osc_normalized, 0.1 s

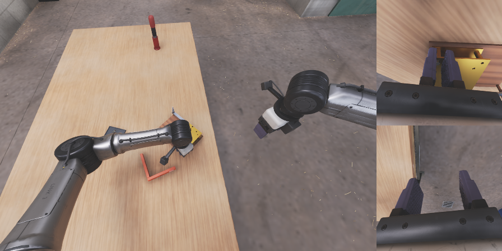R 451 -251 276, 0 0 -100, 46 -89 0, 60. L 440 41 58, -2 3 -100, 74 68 0, 12. Base. Head 2 62. Camera 224 2 704, 47 2 -88, 3 -100 0

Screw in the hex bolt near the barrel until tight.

[0.000, 0.000, 0.000, 0.000, 0.000, 0.000, -0.27, -0.006, -0.008, 0.001, 0.000, -0.002, 0.313, 0.74, 0.000, 0.000, 0.000, 0.000, 0.000]
